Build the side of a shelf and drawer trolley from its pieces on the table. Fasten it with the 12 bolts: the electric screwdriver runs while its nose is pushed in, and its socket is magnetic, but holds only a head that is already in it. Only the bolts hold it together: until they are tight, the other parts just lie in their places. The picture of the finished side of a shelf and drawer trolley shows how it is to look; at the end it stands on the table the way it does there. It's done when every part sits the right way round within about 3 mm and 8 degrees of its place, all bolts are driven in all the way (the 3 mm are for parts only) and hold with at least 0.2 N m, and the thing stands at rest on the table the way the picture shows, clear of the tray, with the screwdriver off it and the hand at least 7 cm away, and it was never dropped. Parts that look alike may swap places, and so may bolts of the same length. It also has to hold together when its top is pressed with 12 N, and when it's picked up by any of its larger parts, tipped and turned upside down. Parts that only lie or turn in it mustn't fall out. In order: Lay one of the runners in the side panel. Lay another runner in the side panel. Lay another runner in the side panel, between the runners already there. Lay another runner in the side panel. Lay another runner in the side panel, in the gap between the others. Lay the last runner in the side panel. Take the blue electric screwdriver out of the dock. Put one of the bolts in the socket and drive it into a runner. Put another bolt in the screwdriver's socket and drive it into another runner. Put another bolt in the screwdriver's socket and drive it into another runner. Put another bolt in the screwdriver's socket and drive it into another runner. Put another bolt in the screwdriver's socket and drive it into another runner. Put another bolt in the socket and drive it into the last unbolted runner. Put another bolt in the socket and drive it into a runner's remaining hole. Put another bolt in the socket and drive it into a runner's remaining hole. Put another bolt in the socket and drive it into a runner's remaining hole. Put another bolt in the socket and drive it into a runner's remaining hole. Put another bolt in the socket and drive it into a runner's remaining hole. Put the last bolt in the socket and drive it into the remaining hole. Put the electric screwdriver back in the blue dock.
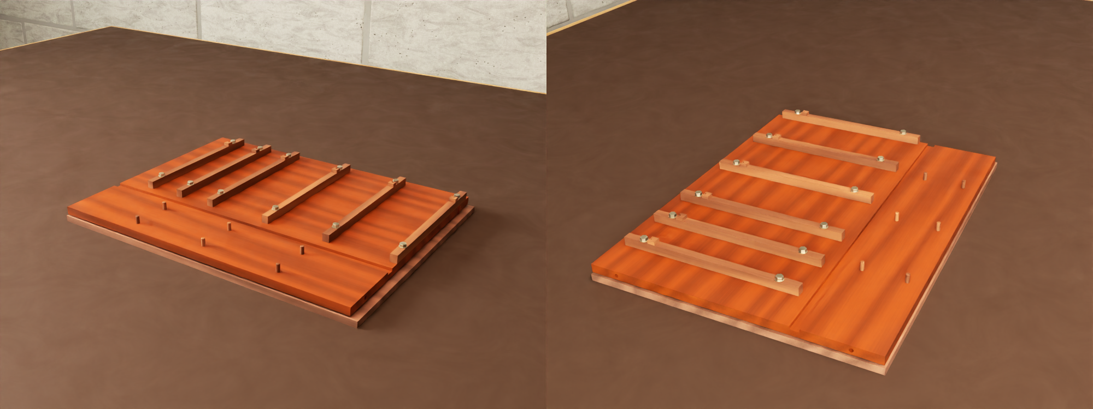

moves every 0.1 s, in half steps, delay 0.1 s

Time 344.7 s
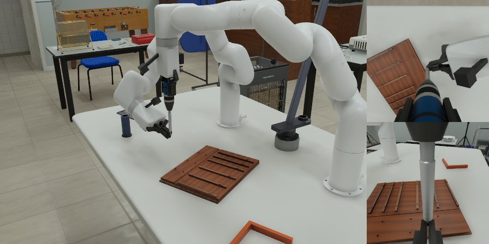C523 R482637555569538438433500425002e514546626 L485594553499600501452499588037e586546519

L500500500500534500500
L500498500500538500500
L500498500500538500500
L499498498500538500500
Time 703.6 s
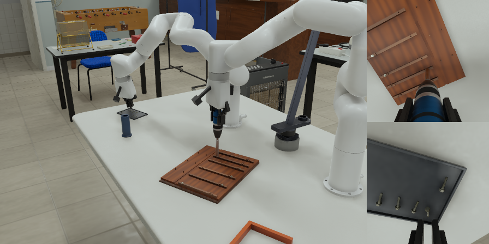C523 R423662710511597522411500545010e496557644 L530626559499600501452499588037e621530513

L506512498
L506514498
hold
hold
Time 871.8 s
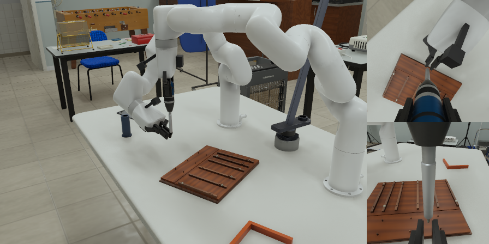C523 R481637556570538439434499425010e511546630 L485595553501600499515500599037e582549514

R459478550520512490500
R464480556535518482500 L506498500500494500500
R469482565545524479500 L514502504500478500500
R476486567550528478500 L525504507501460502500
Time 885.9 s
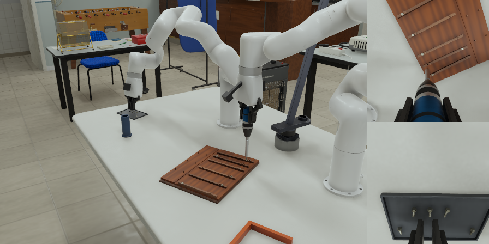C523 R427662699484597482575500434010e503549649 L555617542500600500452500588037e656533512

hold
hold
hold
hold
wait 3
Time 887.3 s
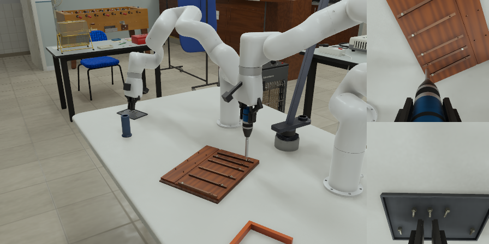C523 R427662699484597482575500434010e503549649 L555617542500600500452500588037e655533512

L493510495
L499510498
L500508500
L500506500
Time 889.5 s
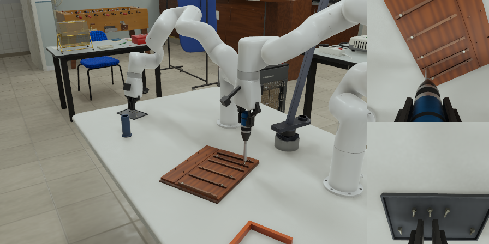C523 R427662699484597482575500434010e503549649 L553621541500600500452500588037e653532513

hold
hold
hold
L498498501499500498500
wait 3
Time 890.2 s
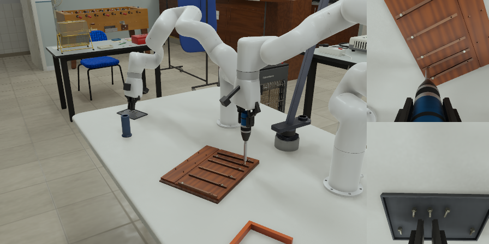C523 R427662699484597482575500434010e503549649 L553621541501600500452501588037e652532513

hold
hold
hold
hold
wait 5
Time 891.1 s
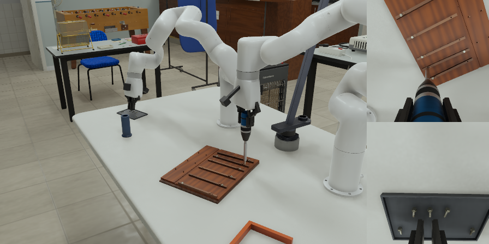C523 R427662699484597482575500434010e503549649 L553621541501600500452501588037e652532513

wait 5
L500500500
L500502500
hold
L500502500
L500502500
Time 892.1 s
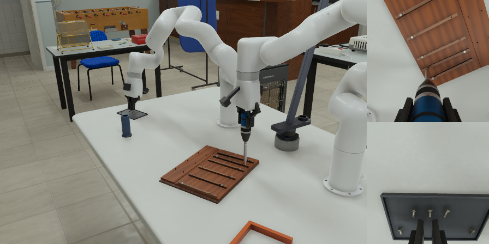C523 R427662699484597482575500434010e503549649 L553621541501600500452501588037e652532513

hold
L500502500
L500504500
hold
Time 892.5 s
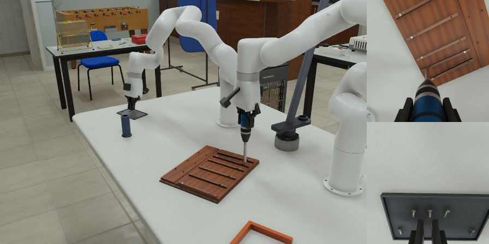C523 R427662699484597482575500434010e503549649 L553622541501600500452501588037e652532513

L500502500
L500502500
hold
L500502500
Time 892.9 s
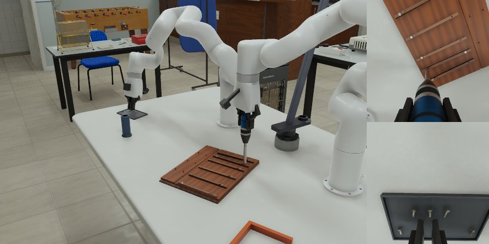C523 R427662699484597482575500434010e503549649 L553623541501600500452501588037e652532513

hold
L500502500
L500498500
hold
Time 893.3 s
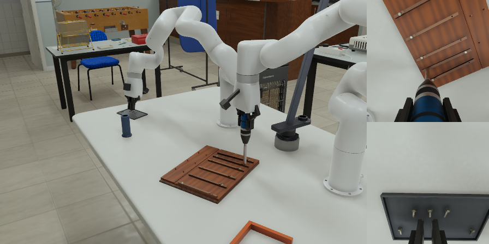C523 R427662699484597482575500434010e503549649 L553624541501600500452501588037e651532513

hold
hold
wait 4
L499498498502500499500
L500500497
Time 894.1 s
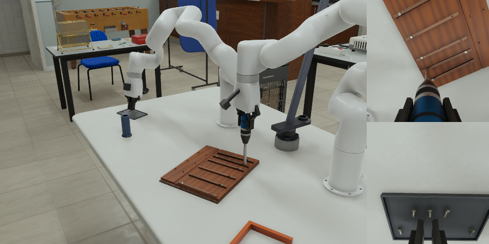C523 R427662699484597482575500434010e503549649 L553624541501600500452501588037e651532513

L502500499
L503502500
L503504500
L504506499
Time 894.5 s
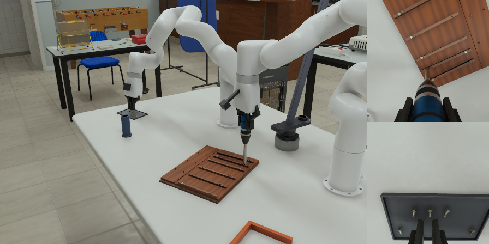C523 R427662699484597482575500434010e503549649 L553624541501600500452500588037e651532513

L506510498
L506512498
hold
L504510499
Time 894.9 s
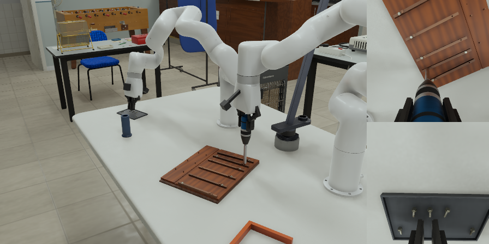C523 R427662699484597482575500434010e503549649 L553624541500600501452500588037e652532513

hold
hold
hold
hold
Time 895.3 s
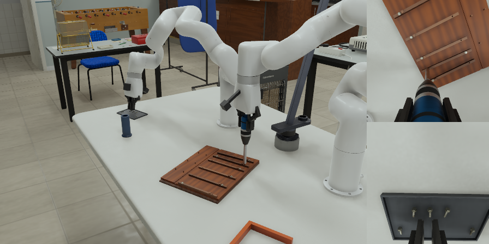C523 R427662699484597482575500434010e503549649 L553624541500600501452500588037e652532513

L506510500
hold
hold
hold
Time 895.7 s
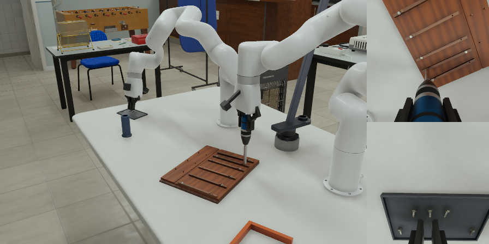C523 R427662699484597482575500434010e503549649 L553624541500600501452500588037e652532513

L503510497
hold
hold
hold
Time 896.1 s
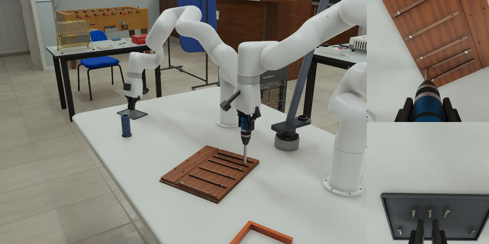C523 R427662699484597482575500434010e503549649 L553625541501600501452500588037e652532513

hold
Le501500510
hold
L504508499
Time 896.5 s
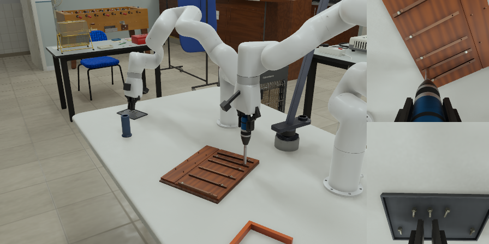C523 R427662699484597482575500434010e503549649 L553625541501600501452499588037e652532513

hold
L504510499
hold
L503510497
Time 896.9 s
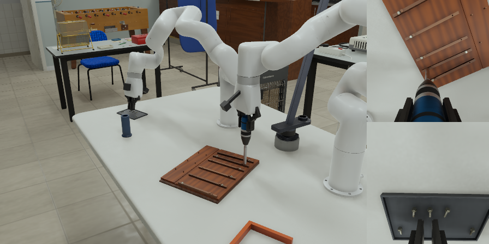C523 R427662699484597482575500434010e503549649 L553625541500600501452500588037e652532514

L503510497
hold
L504510499
L504512499
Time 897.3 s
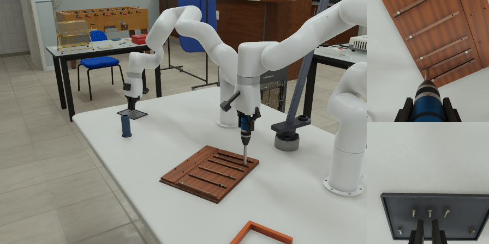C523 R427662699484597482575500434010e503549649 L553625541501600501452500588037e652532514

hold
hold
hold
hold
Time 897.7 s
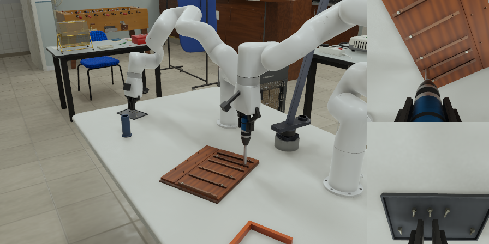C523 R427662699484597482575500434010e503549649 L553625541500600501452500588037e652532514

hold
L503512497
hold
hold
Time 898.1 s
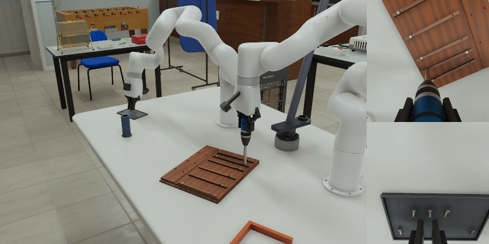C523 R427662699484597482575500434010e503549649 L553625541501600501452500588037e652532514

hold
hold
hold
hold
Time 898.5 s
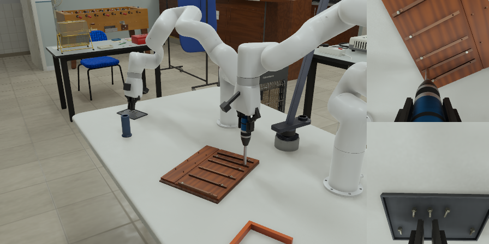C523 R427662699484597482575500434010e503549649 L553626541501600501452500588037e652532514

hold
L504510499
hold
L504512499
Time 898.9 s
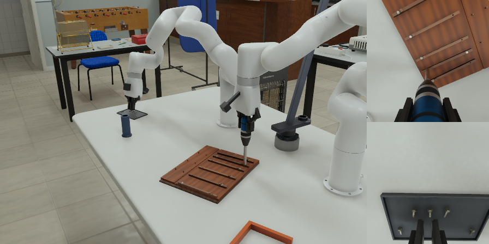C523 R427662699484597482575500434010e503549649 L553626541501600501452500588037e652532514

hold
hold
hold
hold
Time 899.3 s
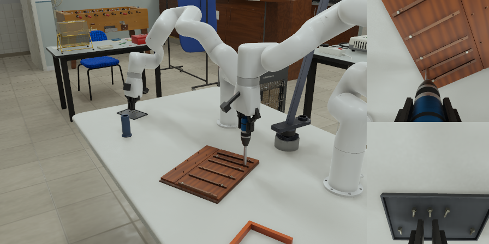C523 R427662699484597482575500434010e503549649 L553626541501600501452500588037e652532514

hold
hold
hold
hold
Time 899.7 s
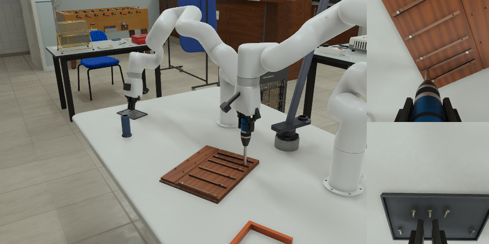C523 R427662699484597482575500434010e503549649 L553626541501600501452500588037e652532514

hold
hold
hold
hold
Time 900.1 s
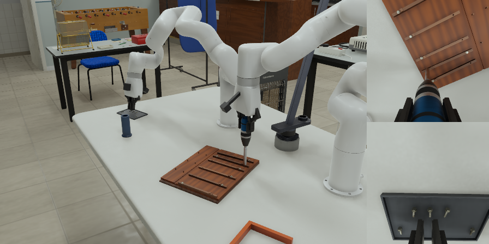C523 R427662699484597482575500434010e503549649 L553626541500600501452500588037e652532514

L503510497
L503512497
hold
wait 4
Le501500507
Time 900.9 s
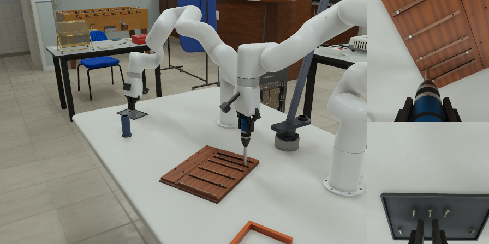C523 R427662699484597482575500434010e503549649 L553626541501600501452500588037e651532514

hold
hold
hold
hold
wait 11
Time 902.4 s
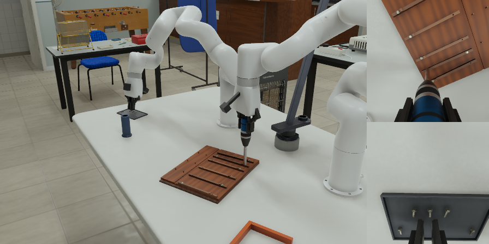C523 R427662699484597482575500434010e503549649 L553626541501600501452500588037e652532515

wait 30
R502502499
R502506496500498500500
R503510495
R502510496
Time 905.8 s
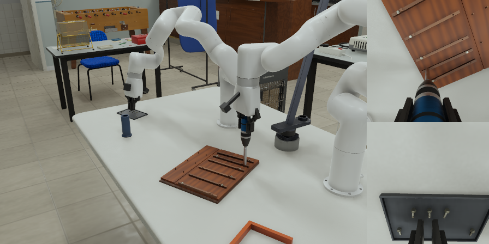C523 R427663698484597482575500434010e503549649 L553626541501600501452500588037e652532515

R501510502
R500508500
R501508502
R500504500
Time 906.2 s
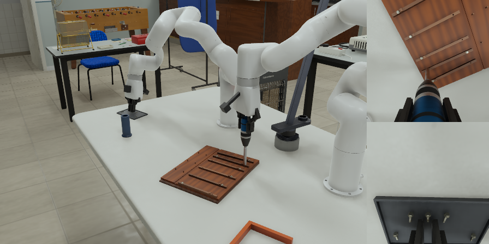C523 R427665698484597482576500434010e502549649 L553626541501600501452500588037e652532515

R500504500
R499504498
hold
R500504500
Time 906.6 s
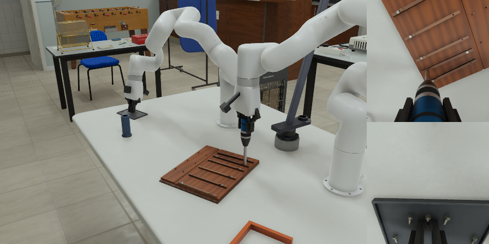C523 R427666698484597482576500434010e502550649 L553626541501600501452500588037e652532515

R500500500 L500498500500500500500
hold
hold
hold
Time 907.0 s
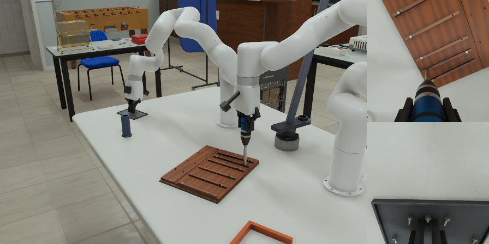C523 R427666698484597482576500434010e502550649 L553625541501600501452500588037e652532515

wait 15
R500500500500500500490
hold
hold
hold
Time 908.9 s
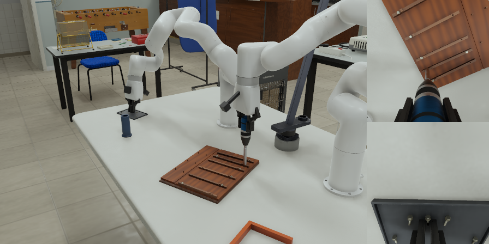C523 R427666698484597482576500434003e502550649 L553625541501600501453500588037e652532515

hold
hold
hold
hold
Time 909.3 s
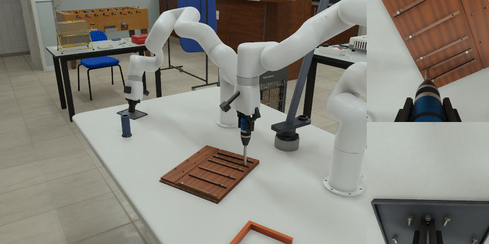C523 R427666698484597482576500434002e502550649 L553625541501600501453500588037e652532515

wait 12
R500494500
R500476497
R502456493500494500500
R505448488503478500500
R510448478503464500500
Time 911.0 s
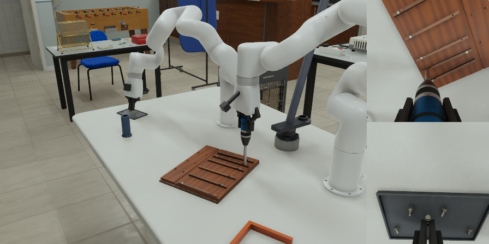C523 R427661697484597481577500436002e505547649 L553625541501600501453500588037e652532515

R515446466501452502500
R521446463501446502500
R524452452501442502500
R525458443501442502500
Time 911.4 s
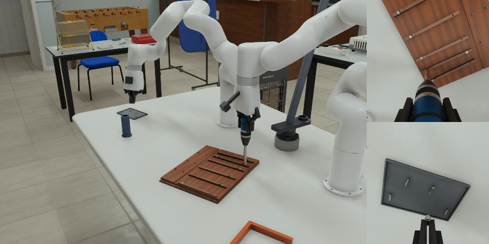C523 R431648690490597479595503469002e516539649 L553625541501600501453500588037e652532515

R528460438498442501500
R532464437497444503500
R528462435495442504500
R525466438497444503500
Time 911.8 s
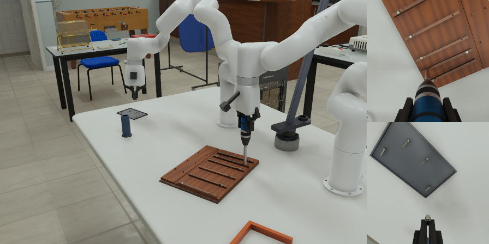C523 R436641679496597476600505506002e524535650 L553625541501600501453500588037e652532515

R524464439495444504500
R525466438494442505500
R526464439492442507500
R528468438491444505500
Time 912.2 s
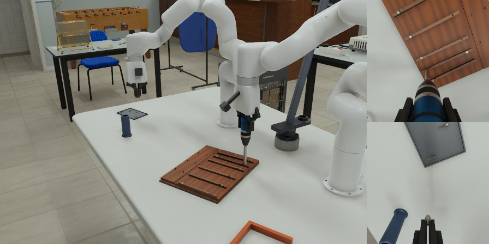C523 R442632664504596472586511550002e535531653 L553625541501600501453500588037e652532515

R531474438490444506500
R531478435490442506500
R529484437490446506500
R529490430488444508500
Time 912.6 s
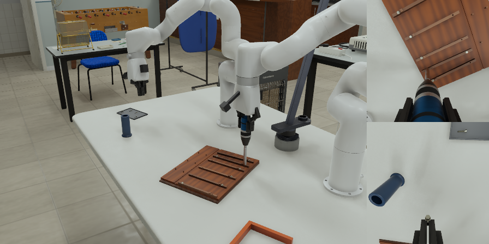C523 R448627651512594469557519580002e541530655 L553625541501600501453500588037e652532515

R527498431487446509500
R527500428484446509500
R529498427484446509500
R529494430482446510500
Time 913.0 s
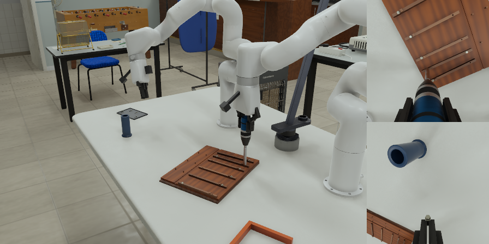C523 R453627637518592466524529593002e542530654 L553625541501600501453500588037e652532515

R532498427482446510500
R530502431482448510500
R530506431481448512500
R529512437481450512500
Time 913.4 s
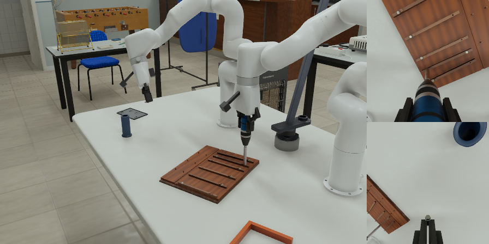C523 R460626622525590463484541590002e543530654 L553625541501600501453500588037e652532515

R530518434478448511500
R530520434477450513500
R531522433477448513500
R530520434475450514500
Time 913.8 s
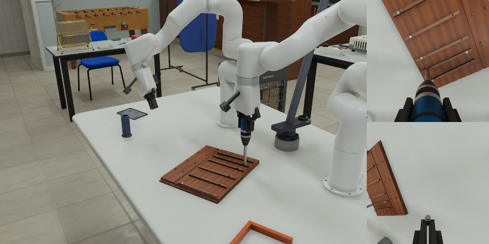C523 R466629608532586460449551570002e542530651 L553625541501600501453500588037e652532515

R531518433475452514500
R531518433474452515500
R531520435474452515500
R531522438472452514500
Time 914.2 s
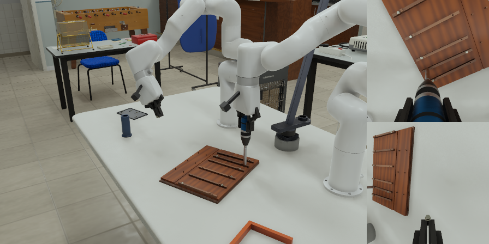C523 R472633593538583458424553537002e539531647 L553625541501600501453500588037e652532515

R531522438471454515500
R532522437469454516500
R529522437469456516500
R528520435469456516500
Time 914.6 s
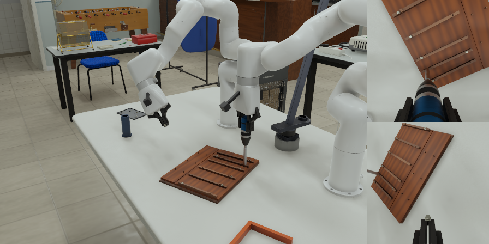C523 R479638580544578455412547496002e535532641 L553625541501600501453500588037e652532515

R528520435469456516500
R527520436468456518500
R525522438466458516500e484516464
R527522434465458518500
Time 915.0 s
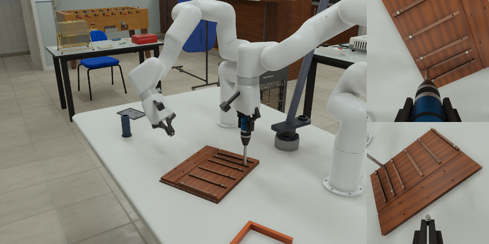C523 R486643564550573453416528453002e530536633 L553625541501600501453500588037e652532515

R531522433466462516500
R534518430469468516500
R550520429478476511500
R563520426485484508500
